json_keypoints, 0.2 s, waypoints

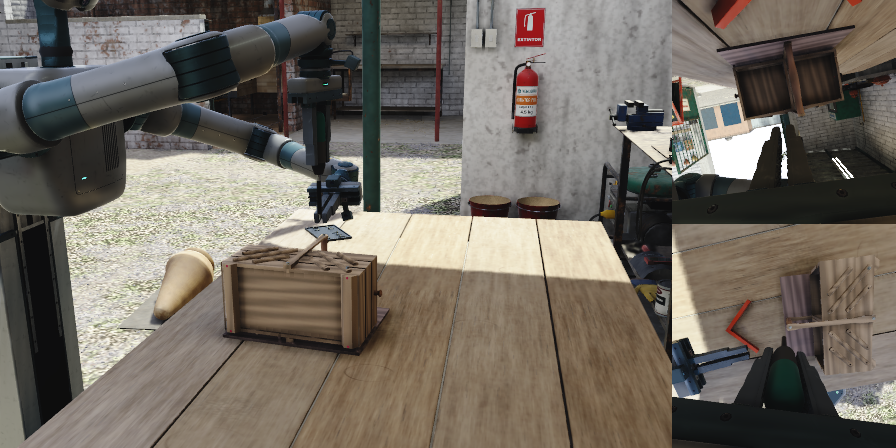R 594 77 1085, 0 1 -100, -34 -94 -1, 32. L 570 184 930, 1 -99 -15, 100 0 5, 7. Base. Camera 962 -1292 1329, -23 94 -26, 97 23 -2
{"right": {"points": [593.1, 76.4, 1204.7, 602.5, 101.6, 1084.9, 584.5, 52.5, 1084.6]}, "left": {"points": [569.6, 302.2, 948.2, 584.0, 183.6, 930.6, 556.8, 183.6, 929.1]}, "base": [0.0, 0.0, 0.000]}

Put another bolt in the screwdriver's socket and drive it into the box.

{"right": {"points": [627.8, -24.5, 1203.3, 635.7, -4.8, 1083.3, 620.7, -44.6, 1083.4]}, "left": {"points": [549.2, 396.8, 962.6, 563.0, 288.8, 910.1, 535.3, 292.2, 903.5]}, "base": [0.2, -0.3, 0.000]}
